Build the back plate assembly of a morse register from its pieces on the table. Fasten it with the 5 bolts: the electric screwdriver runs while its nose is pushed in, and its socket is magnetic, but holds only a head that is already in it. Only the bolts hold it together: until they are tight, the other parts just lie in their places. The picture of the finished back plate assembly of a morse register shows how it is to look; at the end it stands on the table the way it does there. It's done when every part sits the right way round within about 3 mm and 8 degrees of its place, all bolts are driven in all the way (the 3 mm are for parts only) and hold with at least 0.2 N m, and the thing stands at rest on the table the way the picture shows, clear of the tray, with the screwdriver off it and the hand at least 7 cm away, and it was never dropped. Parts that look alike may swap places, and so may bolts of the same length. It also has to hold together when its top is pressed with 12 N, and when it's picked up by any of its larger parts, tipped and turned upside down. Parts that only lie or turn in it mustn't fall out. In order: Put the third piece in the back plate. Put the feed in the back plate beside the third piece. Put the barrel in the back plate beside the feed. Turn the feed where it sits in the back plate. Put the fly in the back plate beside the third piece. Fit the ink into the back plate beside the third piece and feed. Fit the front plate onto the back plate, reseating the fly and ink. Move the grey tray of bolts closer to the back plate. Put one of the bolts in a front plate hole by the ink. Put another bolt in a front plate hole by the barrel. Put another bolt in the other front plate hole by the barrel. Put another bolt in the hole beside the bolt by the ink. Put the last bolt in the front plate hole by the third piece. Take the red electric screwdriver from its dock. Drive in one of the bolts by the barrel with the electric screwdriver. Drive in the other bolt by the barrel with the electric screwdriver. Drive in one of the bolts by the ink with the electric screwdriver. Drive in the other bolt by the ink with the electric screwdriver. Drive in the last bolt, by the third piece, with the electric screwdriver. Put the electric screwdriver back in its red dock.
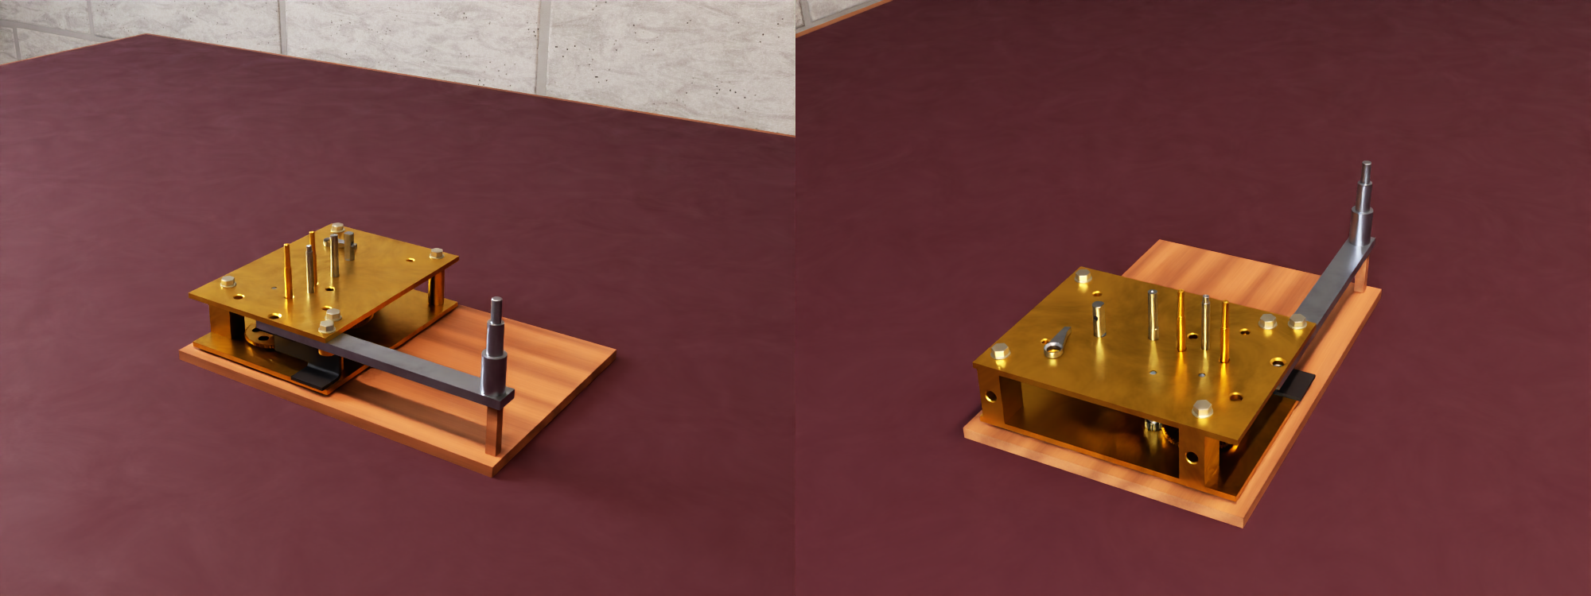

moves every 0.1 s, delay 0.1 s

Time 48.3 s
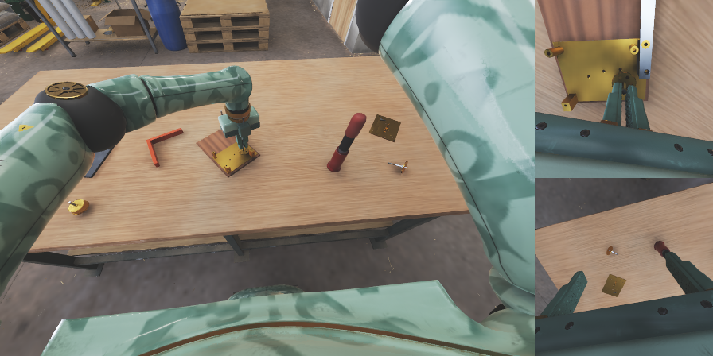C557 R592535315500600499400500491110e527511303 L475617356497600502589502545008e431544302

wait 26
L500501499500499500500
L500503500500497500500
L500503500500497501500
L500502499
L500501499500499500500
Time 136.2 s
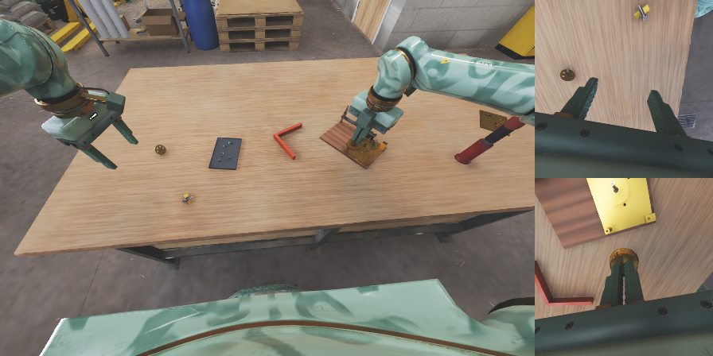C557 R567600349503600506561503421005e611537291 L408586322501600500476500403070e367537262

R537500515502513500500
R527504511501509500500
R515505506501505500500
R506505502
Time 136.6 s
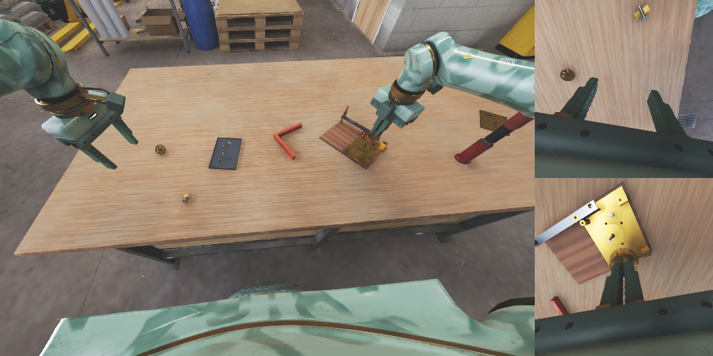C557 R582601356504600507546505411005e614538288 L408586322501600500476500403070e367537262

hold
hold
hold
hold
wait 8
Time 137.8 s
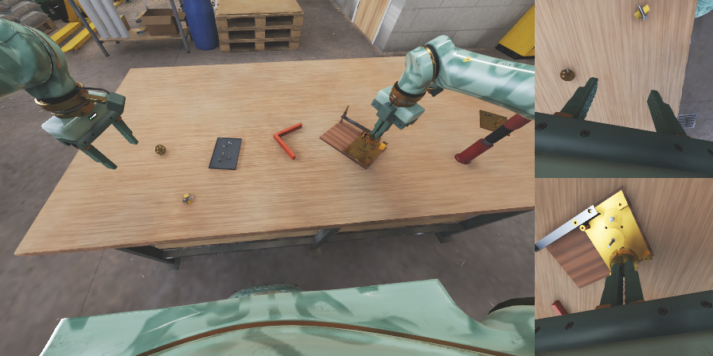C557 R582602356504600508546505411005e614539288 L408586322501600500476500403070e367537262

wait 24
R500500500
R500502500
R499505499499501500500
R498509499
R498513500
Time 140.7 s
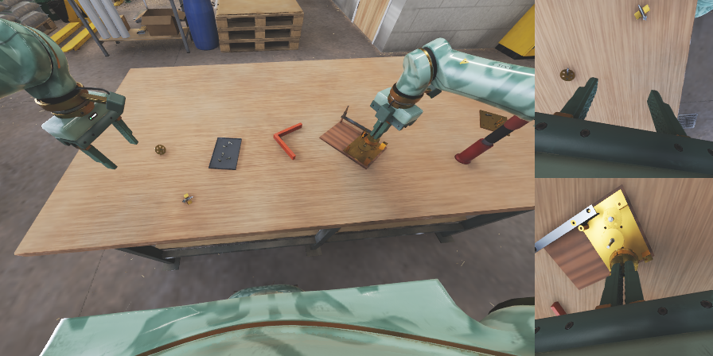C557 R582604356504600507545504411005e614539288 L408586322501600500476500403070e367537262

R499517501
R500518501
R500517501
R500514500
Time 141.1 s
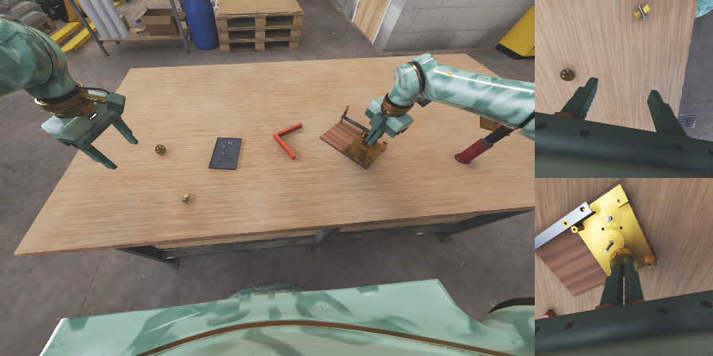C557 R582611356504600507545504411005e613542289 L408586322501600500476500403070e367537262

R501509500
R501505500
hold
R499500499
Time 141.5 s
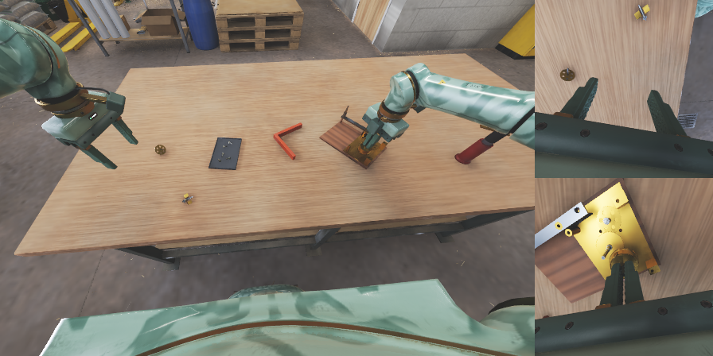C557 R582615357504600507545504411005e612545289 L408586322501600500476500403070e367537262

hold
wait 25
R500500500
R501502500
R501503500
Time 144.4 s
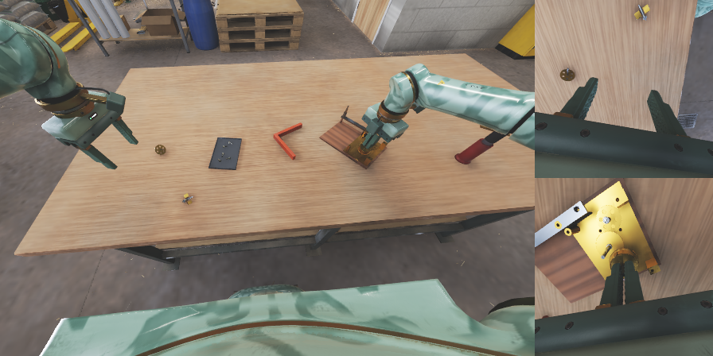C557 R582616357504600507545504411005e612545289 L408586322501600500476500403070e367537262

R500503499
R500502499
R500501499
hold
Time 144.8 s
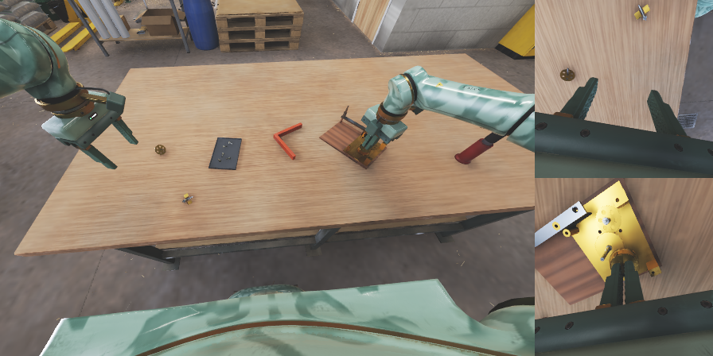C557 R582617357504600507545505411005e612545290 L408586322501600500476500403070e367537262

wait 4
R500500499
R500498499
R500497500500499500500
R501497502
hold
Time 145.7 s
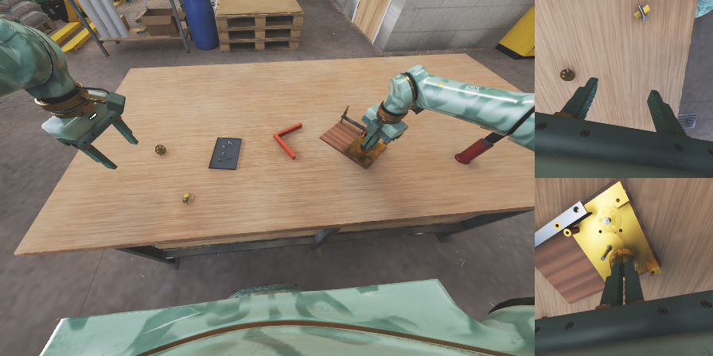C557 R582616357504600507546505411005e612545289 L408586322501600500476500403070e367537262

hold
R500500500
R500501500
R500502500
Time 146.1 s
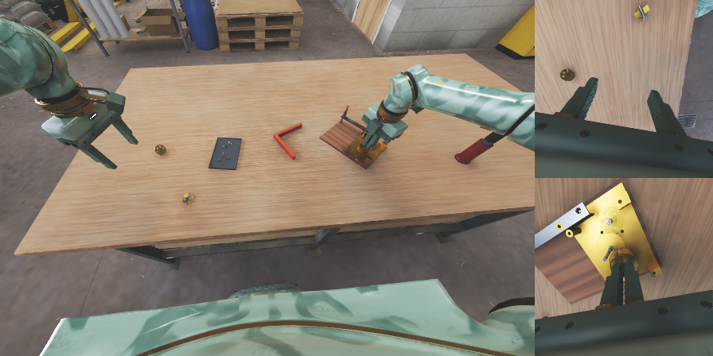C557 R582616357504600507546505411005e612545290 L408586322501600500476500403070e367537262

R501502500
hold
hold
hold
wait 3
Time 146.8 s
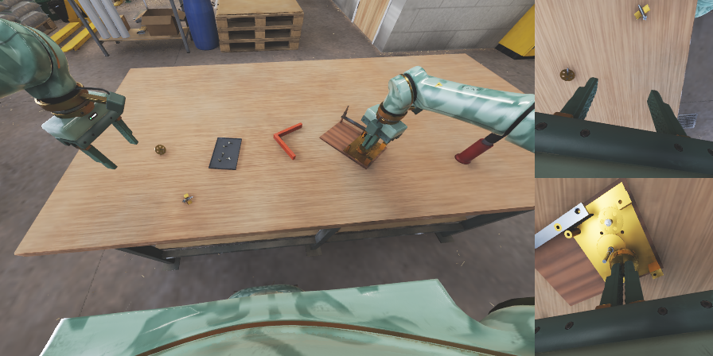C557 R582617357504600507546505411005e612546290 L408586322501600500476500403070e367537262

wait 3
R500500500499501501500
R501500500497501501500
R501500501497500501500
R501499501497500502500
R501499501497500502500
